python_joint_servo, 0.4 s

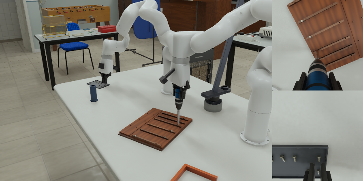R joints -6 23 -44 129 49 39 73, 388 -670 47, 23 9 -97, -33 94 0, 10. L joints 37 -22 8 143 4 58 42, 307 79 200, 0 -1 -100, 0 -100 1, 37. Camera 1018 978 688, -44 -81 -39, -88 48 -3
right.servo_j([-0.110, 0.395, -0.767, 2.256, 0.859, 0.684, 1.274])
right.gripper.move(0.010)
left.servo_j([0.640, -0.379, 0.142, 2.497, 0.064, 1.011, 0.738])
left.gripper.move(0.037)

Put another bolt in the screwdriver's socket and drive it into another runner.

left.servo_j([0.640, -0.385, 0.141, 2.494, 0.065, 1.020, 0.737])
left.gripper.move(0.027)
